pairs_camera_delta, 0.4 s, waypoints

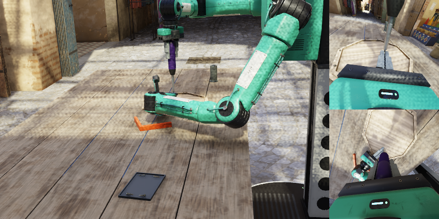R 31 -240 1833, 5 95 31, 81 -22 54, 33. L 37 -66 1879, 42 -18 89, 91 9 -41, 2. Base. Camera 589, -5 -95 -31

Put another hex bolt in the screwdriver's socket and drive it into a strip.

R: position x=+1 y=+4 z=+2 rotation rx=+0.1 ry=+0.0 rz=+0.1 grip=-10 | L: position x=+0 y=-2 z=-1 rotation rx=+0.5 ry=+0.0 rz=-0.1 grip=-2 | base forward=+0 left=+0 turn_left=+0.0
